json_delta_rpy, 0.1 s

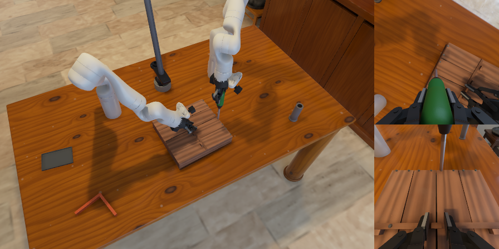R 391 -9 850, -3 64 -77, 100 5 0, 28. L 395 137 992, 1 2 -100, 50 -87 -1, 37. Camera 1078 -391 1966, -51 27 -82, 45 89 1

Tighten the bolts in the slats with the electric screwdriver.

{"left": {"position": {"x": 0.1, "y": -0.1, "z": -2.2}, "grip": 0.00}}
